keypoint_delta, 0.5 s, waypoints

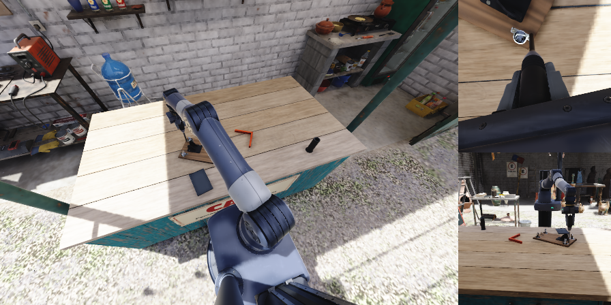R -294 676 667, -9 99 13, -84 0 -55, 32. Base. Camera 1604, 0 82 57, 100 0 0

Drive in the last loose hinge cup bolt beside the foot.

R496499503473500482527501517 B500500500
